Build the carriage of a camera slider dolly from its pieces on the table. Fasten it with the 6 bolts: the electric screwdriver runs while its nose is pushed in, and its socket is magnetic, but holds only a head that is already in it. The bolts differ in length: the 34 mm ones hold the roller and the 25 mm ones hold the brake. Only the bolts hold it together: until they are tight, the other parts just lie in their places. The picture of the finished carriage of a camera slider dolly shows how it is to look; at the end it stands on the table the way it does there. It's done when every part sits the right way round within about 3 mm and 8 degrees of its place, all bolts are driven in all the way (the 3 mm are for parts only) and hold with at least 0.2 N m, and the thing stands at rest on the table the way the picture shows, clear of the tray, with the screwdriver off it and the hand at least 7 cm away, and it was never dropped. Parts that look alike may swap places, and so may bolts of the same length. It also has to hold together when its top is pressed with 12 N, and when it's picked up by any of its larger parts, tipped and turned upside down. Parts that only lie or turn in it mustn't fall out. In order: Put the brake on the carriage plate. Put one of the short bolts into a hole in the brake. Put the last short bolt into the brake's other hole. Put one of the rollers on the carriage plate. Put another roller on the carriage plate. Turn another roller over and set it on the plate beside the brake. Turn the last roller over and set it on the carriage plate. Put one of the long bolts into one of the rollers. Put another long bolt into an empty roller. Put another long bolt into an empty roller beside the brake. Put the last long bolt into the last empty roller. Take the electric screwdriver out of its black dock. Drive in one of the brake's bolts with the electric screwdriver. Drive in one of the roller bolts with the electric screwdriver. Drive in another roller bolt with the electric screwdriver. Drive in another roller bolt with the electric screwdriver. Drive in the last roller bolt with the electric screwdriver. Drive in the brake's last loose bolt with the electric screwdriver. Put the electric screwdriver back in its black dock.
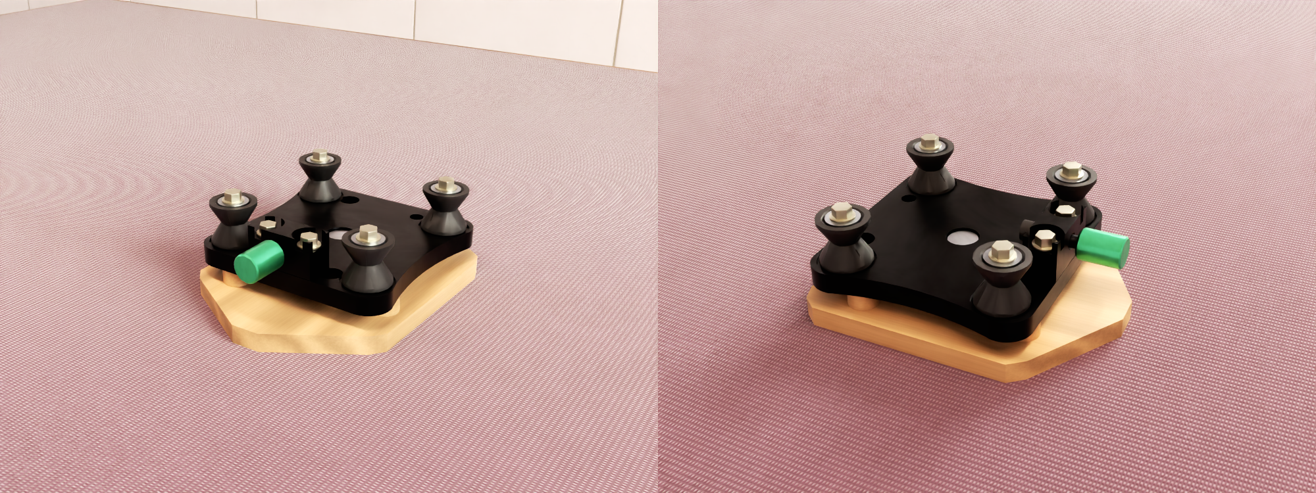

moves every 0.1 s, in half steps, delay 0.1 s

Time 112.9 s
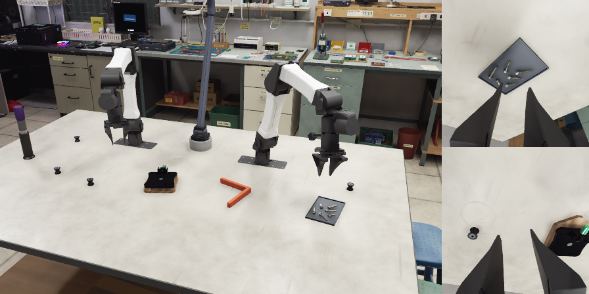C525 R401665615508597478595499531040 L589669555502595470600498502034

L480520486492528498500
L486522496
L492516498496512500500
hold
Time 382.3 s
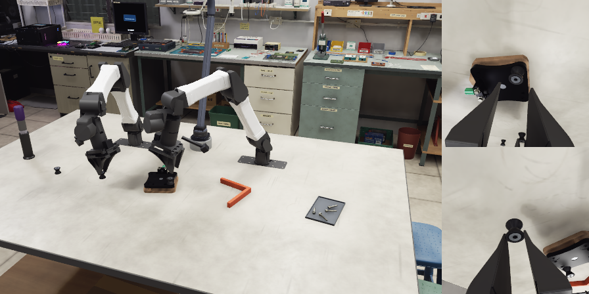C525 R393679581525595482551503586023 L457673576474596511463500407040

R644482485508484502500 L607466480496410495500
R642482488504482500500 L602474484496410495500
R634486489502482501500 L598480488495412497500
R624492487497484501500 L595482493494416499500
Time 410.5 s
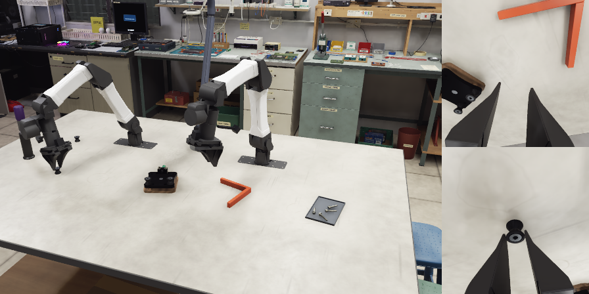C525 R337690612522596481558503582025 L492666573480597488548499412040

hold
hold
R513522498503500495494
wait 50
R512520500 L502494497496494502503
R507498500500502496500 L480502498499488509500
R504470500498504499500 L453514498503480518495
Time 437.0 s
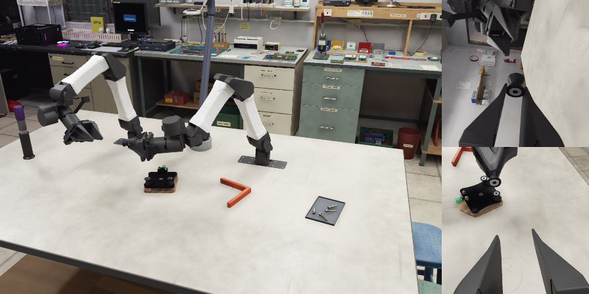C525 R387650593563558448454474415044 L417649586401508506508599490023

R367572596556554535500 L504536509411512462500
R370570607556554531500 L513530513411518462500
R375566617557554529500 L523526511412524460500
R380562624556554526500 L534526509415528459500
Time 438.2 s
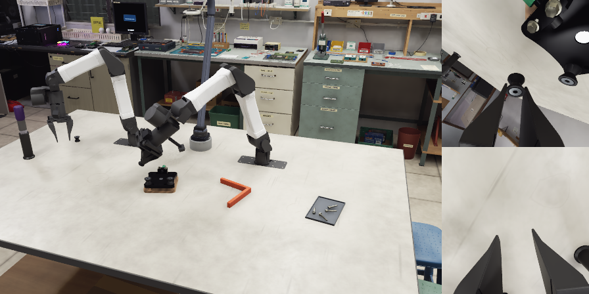C525 R335672641501598483408494461044 L427670591424565506520531407023

R475516680557554510500 L583536512448570451500
R485512684558554508500 L587530514452572451500
R490506682553552508500 L585524513457576451500
R496504672549550508500 L582516514460576453500
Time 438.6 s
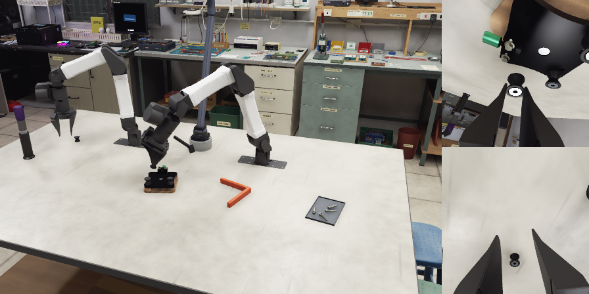C525 R329674664494600506402495483044 L437674593440580509497508400023

R498508652543546507500 L576508512465576456500
R499514627535540507500 L566504511470572461500
R504522595525530505500 L553506508475562467500
R505528566518522506500 L540514507481552473500
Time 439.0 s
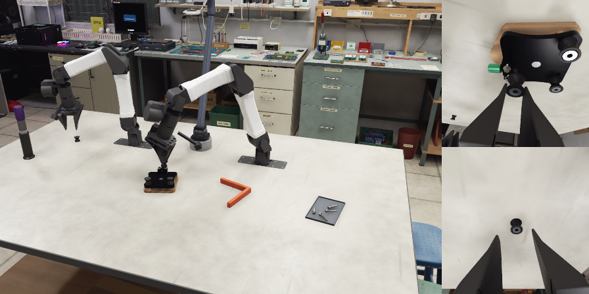C525 R328675683496597524400495501044 L445674595455589511471497404023

R507526544511514504500 L533534508487538478500
R505518526 L527552509492528482500
L524560507
R497502512 L524566507499512486500
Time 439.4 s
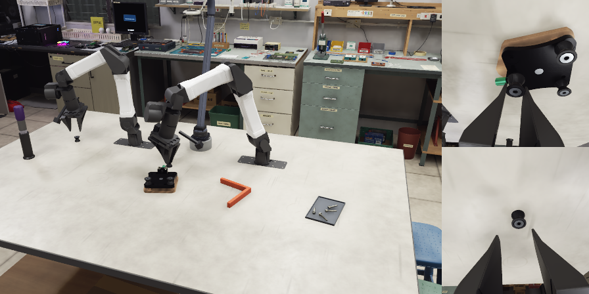C525 R330680690499596530400496508044 L449675596466593512452494413023

L518558506
L505542503498506492500
L497530501
hold
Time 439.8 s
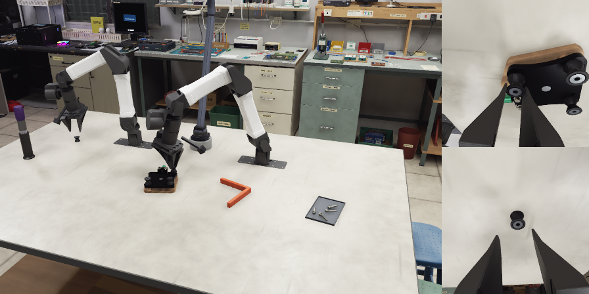C525 R330680691498595530400495509044 L453681598471595514450498414023

hold
hold
hold
hold
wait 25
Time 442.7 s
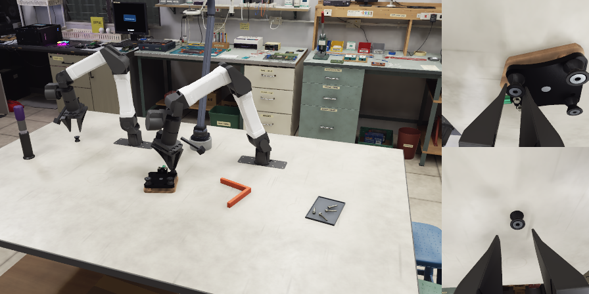C525 R330680691498595530400495509044 L452682598471595514449497414023

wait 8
L496510502500508500500
L492498505500512504500
L491494504499514506500
hold
hold
L491496507501508505500
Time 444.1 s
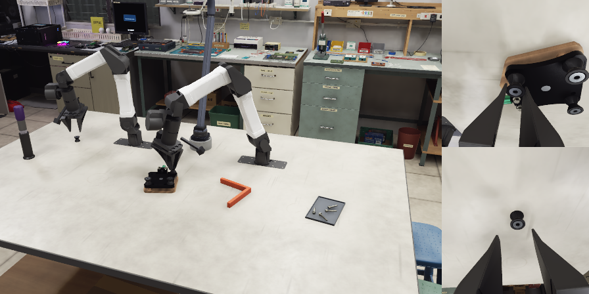C525 R330680691498595530400495509044 L452682597471595514447496415023

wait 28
L495500504501504503500
L496512502501502498500
L498520503502502497500
L498524503503500495500
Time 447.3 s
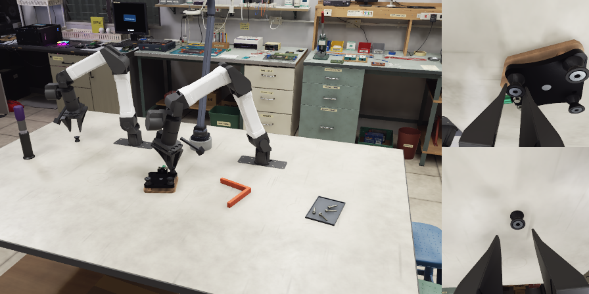C525 R330680691498595530400495509044 L452682598471595514446496416023

L498526503
L498528503504502493500
L498524503
hold
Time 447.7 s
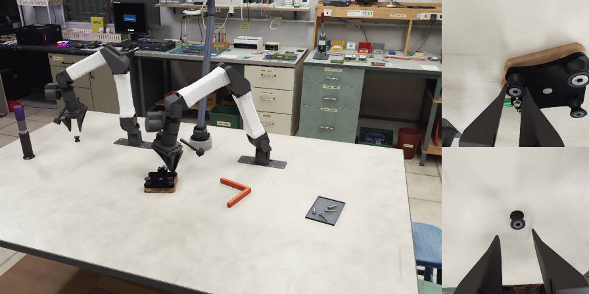C525 R330680691498595530400495509044 L452684598473595515446498416023

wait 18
L496516502502502497514
L496516502502502497509
hold
hold
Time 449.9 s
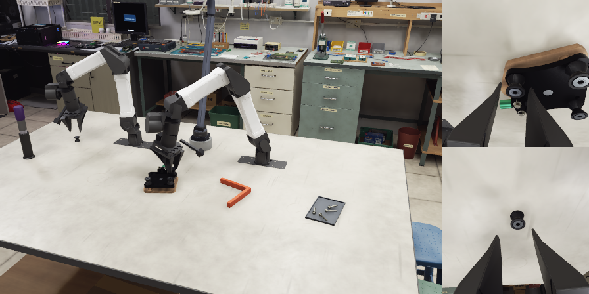C525 R330681691498595530400495509044 L452684598473595515446498416032

L496510502
hold
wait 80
R498494508504504505494
R496502507502500504500
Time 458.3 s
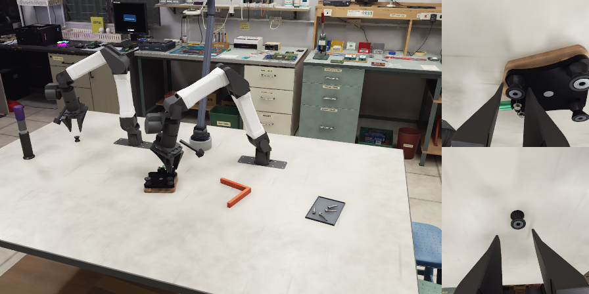C525 R330681691498595530401495509044 L452685598473595516446499416032

R493514508502498501500
R491526511502496501500
R490540517503496499500
R497552521
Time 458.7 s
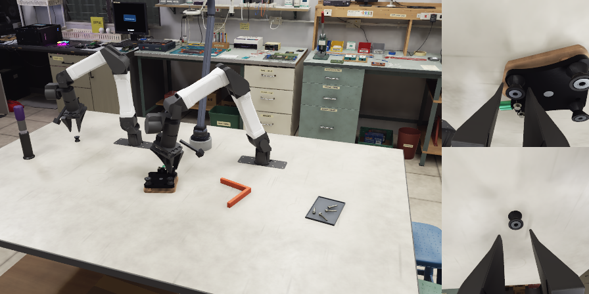C525 R329681691497595530401494508038 L452685598473595516446499416032

R500560523503498495500
R505558524503498495500
R506550522503500495500
R505540519
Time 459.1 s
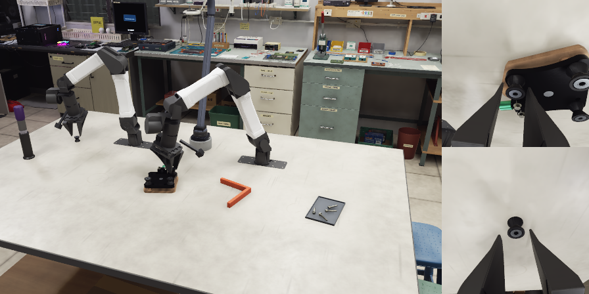C525 R329687693498595530400496508038 L452685598473595516446499416032

R504530516
hold
hold
hold
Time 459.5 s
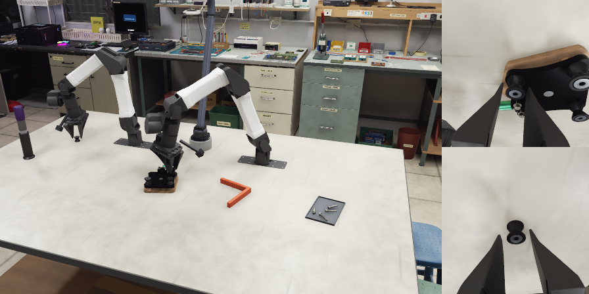C525 R329690694498595530400496509038 L452685598473595516446499416032

hold
hold
R507514509503500495494
hold
R507514509503500495494
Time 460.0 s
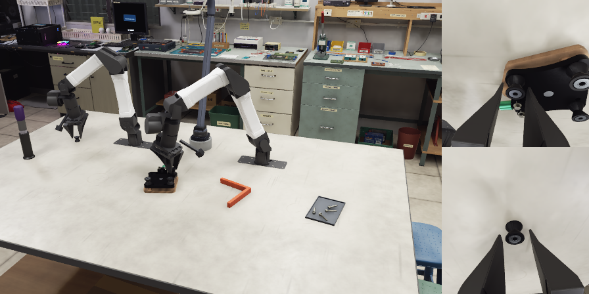C525 R329690694498595530400495508032 L452685598473595516446499416032

R507514509
R507514509503500495494
hold
R507512509503500495494
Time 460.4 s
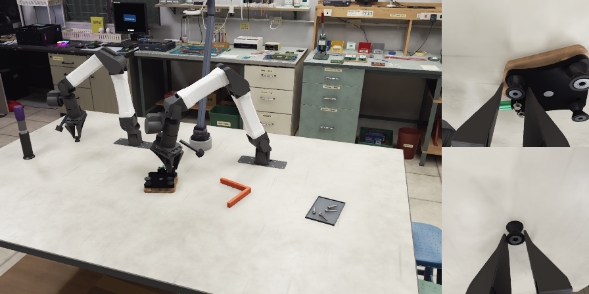C525 R329690694499595530400496508024 L452685598473595516446499416032

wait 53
R504500505501500498500 L498496503500500500500
R503482499498500499500 L500476504499500502500
R501468487495498501500 L501460503
R497458470486496504500 L502446501501500503500
R487446444477492507500 L493430500502494508500
R476438419469490514500 L480416502505482515506
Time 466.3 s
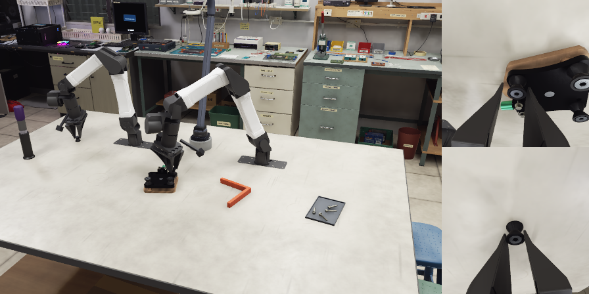C525 R330690694500595530400497508023 L453684598474595516446499416032

R476442391460484516500 L464414506512470523500
R487456365454478515500 L445418507517456531500
R503466346447472511500 L434446510525444533500
R515470332445468507500 L431486511533434531500
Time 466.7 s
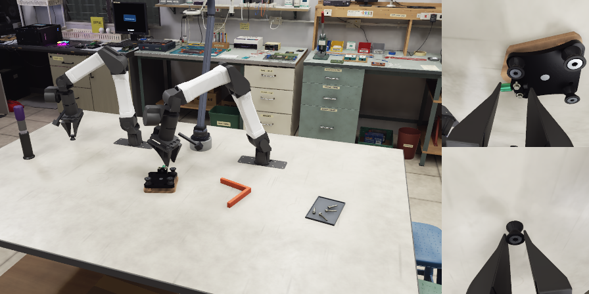C525 R328684683494598517400494502023 L449676598468594516452498412038

R530468327441468505500 L423506508542428532500
R540462329441466502500 L417512507548426533500
R552458333440466499500 L414508508552426533500
R556452338439466497500 L405496507557428538500
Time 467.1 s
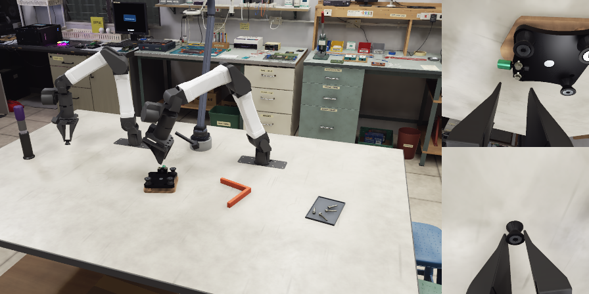C525 R330681661492599493401492487023 L441675599453587516478506403038

R564446345440466495500 L402488505560432540500
R576444352440466492500 L406482505564436540500
R587440361439464490500 L411474506568440538500
R598434370438464487500 L414468505573444538500
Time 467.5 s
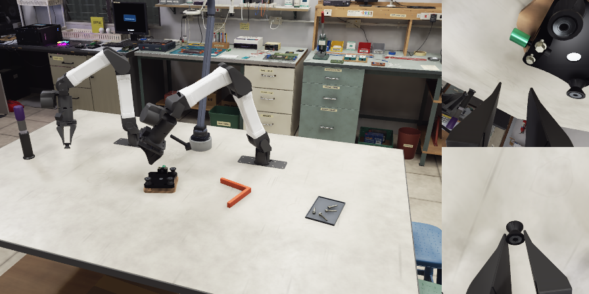C525 R339676640499595469405489471023 L431673599435574517505526404038

R605428376437462484500 L420460506577450538500
R612424385439462481500 L427456506580456538500
R619420393439460478500 L438448507584462535500
R627416403441460474500 L447438508586468535500
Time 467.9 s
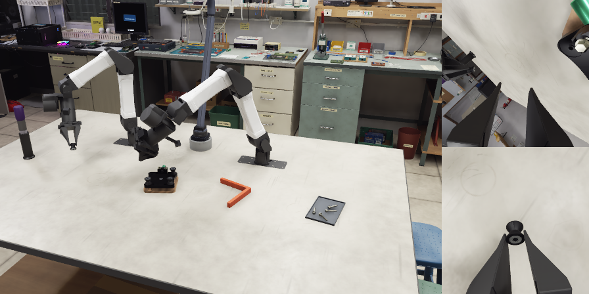C525 R352670624513585449411487457023 L421668599419556518520554418038

R634412414440458472500 L454430510589474534500
R641406425442458468500 L465424512592480533500
R643400438441458465500 L478422513593486531500
R643396450443456462500 L493422512594494530500
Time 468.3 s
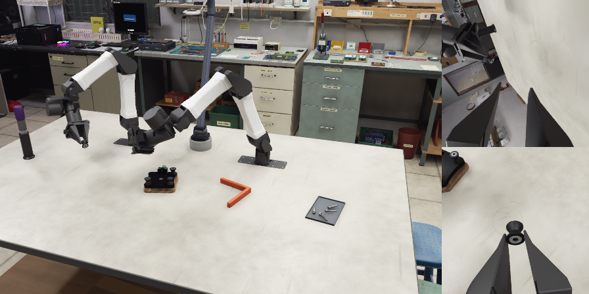C525 R368662613531571437419486444023 L415661600410539521520578441038

R640398464447456460500 L507424509591498526500
R635404480452456460500 L516428505586502523500
R621416495460458462500 L519440504575506519500
R608430506467464469500 L517454507563506516500
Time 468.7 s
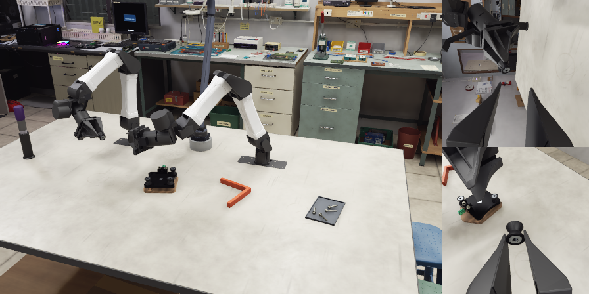C525 R388651605555551434430484430023 L414651601405517526511596476038

R584442510475470476500 L505464512546508513500
R560458512481480482500 L491470520531510511500
R538468511487486487500 L482476522518512508500
L482484522
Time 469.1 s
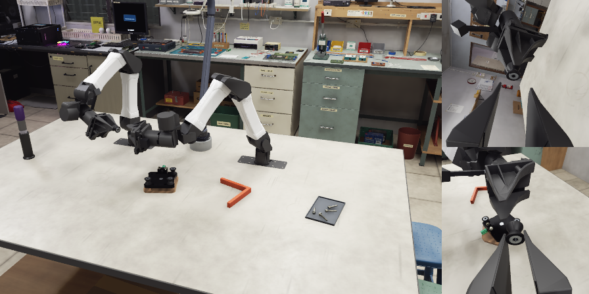C525 R403643605572534440443482420023 L415643602405501530502600503038

R514484508 L483488520506510506500
L485488517
hold
hold
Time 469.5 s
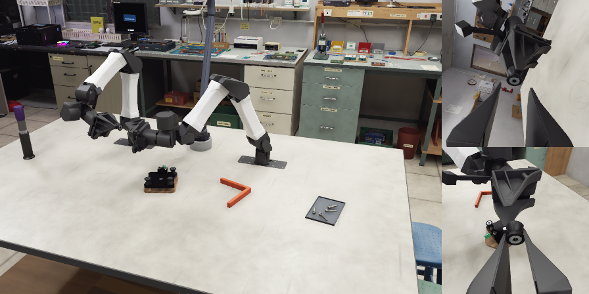C525 R405642605574532441444482419023 L413641604405498532500600506038

L492500505
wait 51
L492504505
L487508502501502498500
L479514499502500497500
L470514496505500496500
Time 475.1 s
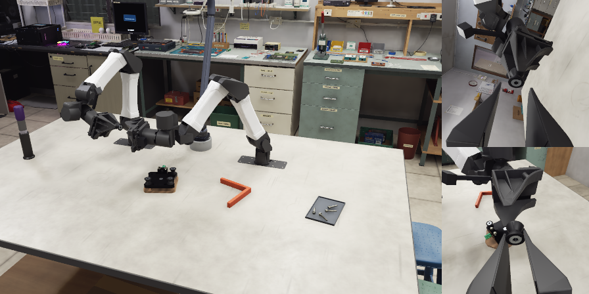C525 R405642606574531441444482419023 L413640604406497533500600507038

L463514497506498494500
L458516501
L459514506506498494500
L462514510506500494500
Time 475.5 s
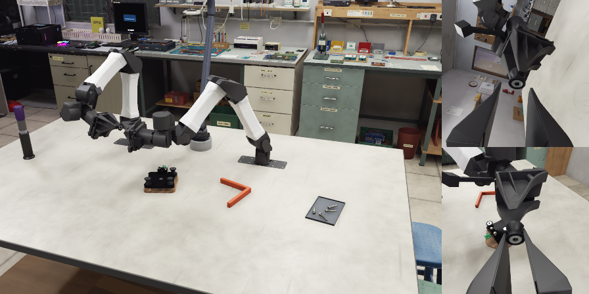C525 R405642606575531441444482419023 L410641604406497533499600507038

L466514510
L471514506505500496500
L477514503
hold
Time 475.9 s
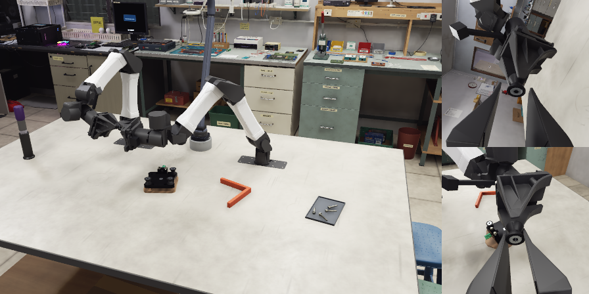C525 R405642606575531441444482419023 L407641605406497534500600507038

hold
L485512498505498496494
hold
L487512499505500496494
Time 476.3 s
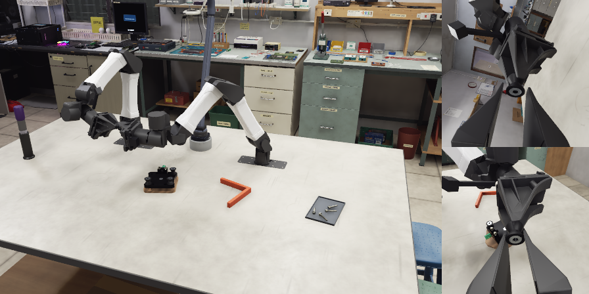C525 R405642606575531441444482419023 L406641605406497533500600507032

hold
L487510499505500496494
hold
hold
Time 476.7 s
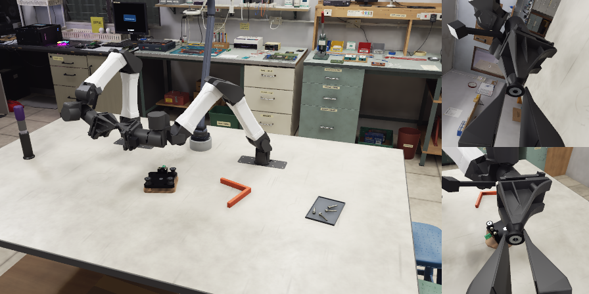C525 R405642606575531441444482419023 L406641605406497534500600507024

hold
L487510499505500496494
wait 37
R509488505496498495515
R509488505496498495514
hold
R506494510496496500500 L492504502503500499500
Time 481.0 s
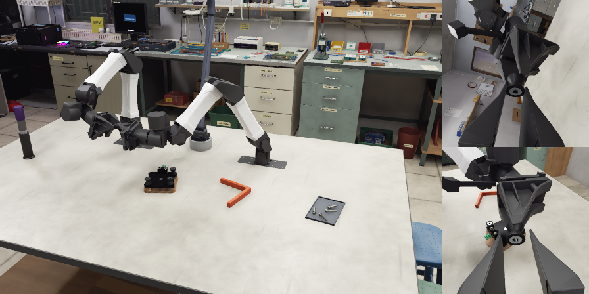C525 R405642606575531441444482419038 L406641605406497534500600507024

R500498516494494503500 L498496503499500502500
R491492523492494505500 L507490504495502504500
R482484527492496502500 L512486503491502507500
R469480521497498501500 L516500496484500504500
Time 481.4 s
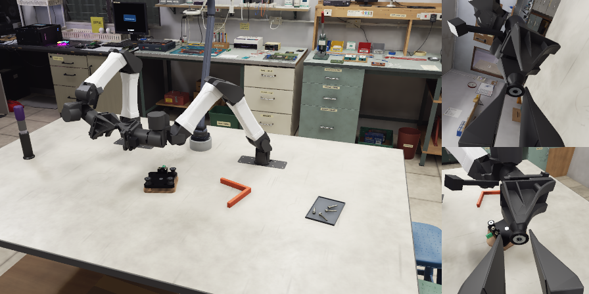C525 R405642606575532442445481419037 L406641605406497534500600507024

R461484519502502501500 L514522488473496498500
R466486515505502499500 L505538480457490493500
R472490512505502499500 L490546469444484488500
R483494509505502499500 L479570464431484480500
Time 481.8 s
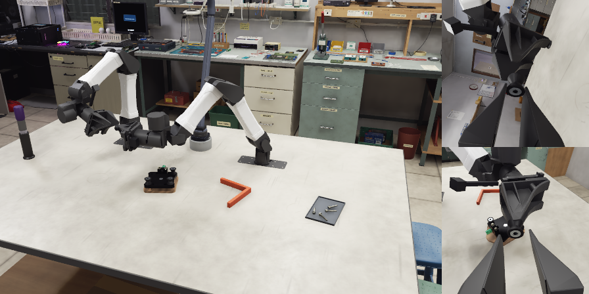C525 R400641609574533441444479419037 L407642605406499534499600502024

L469596466423486473500
L467600469413494470500
L477606472411502466500
L490614485410512459500
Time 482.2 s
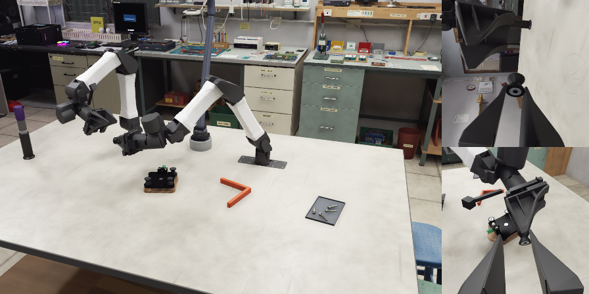C525 R399640610574532441443482420037 L404653600405517525509596472024

R492500498 L505620491414520454500
L521622492417526449500
L538614490418532447500
L550602490419538448500
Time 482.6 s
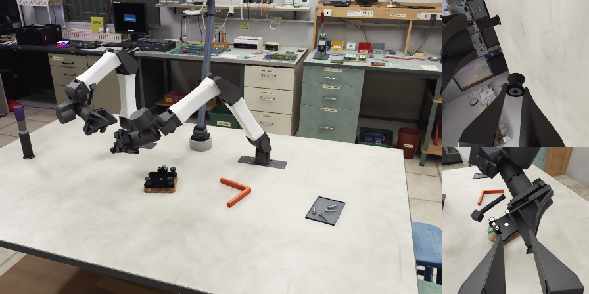C525 R399640610574532441443482420037 L401662599409537519518577438024

L563590491422544447500
L572580492427550447500
L580570494429556447500
L586562492434560447500
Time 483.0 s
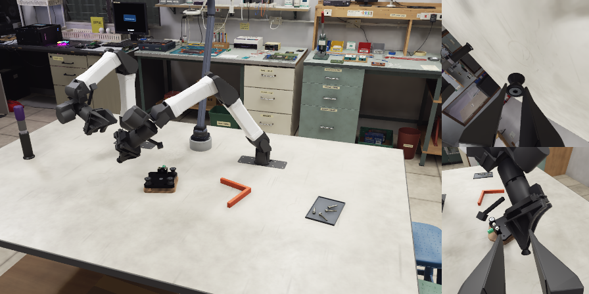C525 R399640610574532441443483420037 L406670598421559516519548414024

L592552494438566447500
L595542493443570448500
L595532493447572448500
L589522494451572450500
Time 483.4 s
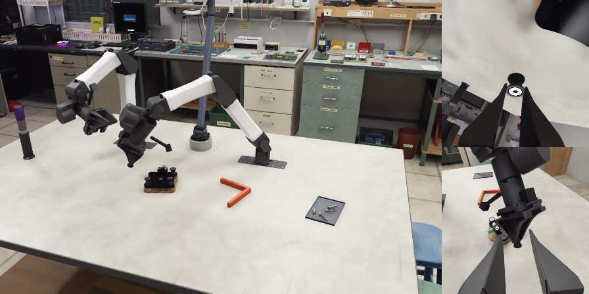C525 R399640610574532441443483420037 L415674597438577514502519402024

L582512495455572455500
L568508498462566462500
L556506500470558468500
L541524501478544475500
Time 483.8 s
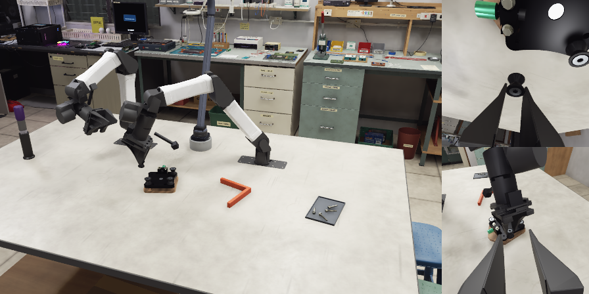C525 R399640610574532441443483420037 L423674597454588512479502402024

L531548502484532479500
L525566505492522482500
L525576508497514482500
L521572508497510485500
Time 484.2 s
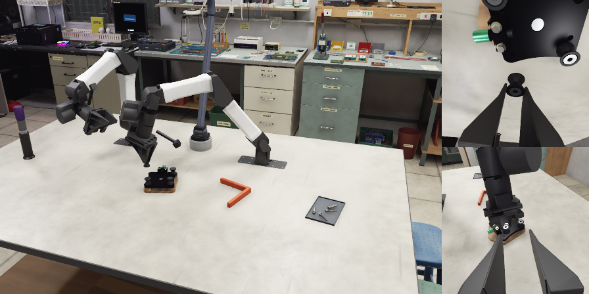C525 R399640610574532441443482420037 L429675597465593511460496409024

L512558503
L504544500497506494500
hold
hold
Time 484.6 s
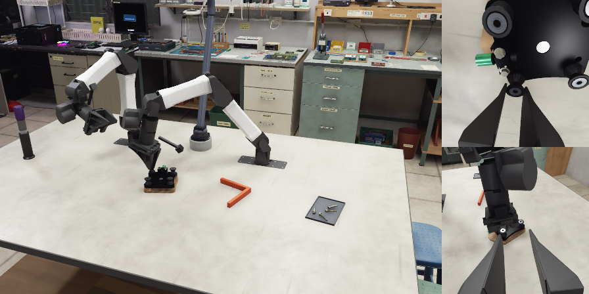C525 R399640610574532441443482420037 L432682598471595512457498410024

L497524501
hold
hold
hold
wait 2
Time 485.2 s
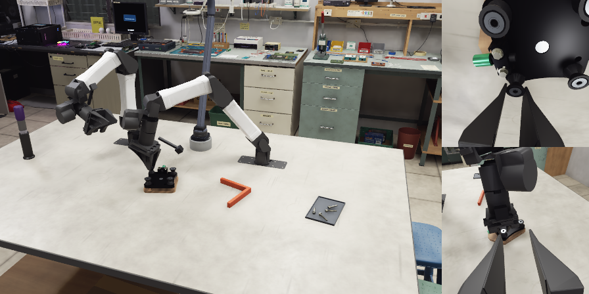C525 R398640610574532441443482420037 L432682598470595512457498410024

hold
hold
hold
hold
hold
hold
hold
hold
hold
hold
hold
hold
hold
hold
hold
hold
hold
hold
hold
hold
hold
hold
hold
hold
hold
hold
hold
hold
hold
L499514502499502497500
L497502501502498501500
L497496501502496501500
L496496502
L496496502
hold
hold
L496496502501496503500
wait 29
L497504501500498500500
L499518502502500497500
L499526502503500495500
L501530503
L501532503
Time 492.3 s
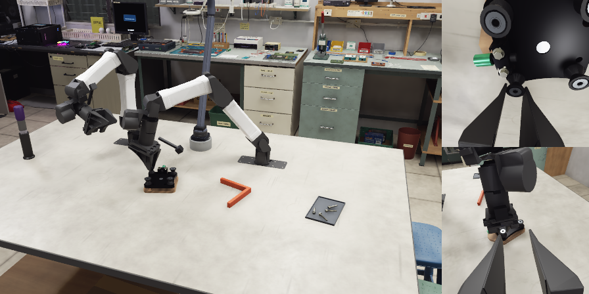C525 R398640610574532441443482420037 L432682598470595512458498409024

L501530503503500495500
hold
hold
hold
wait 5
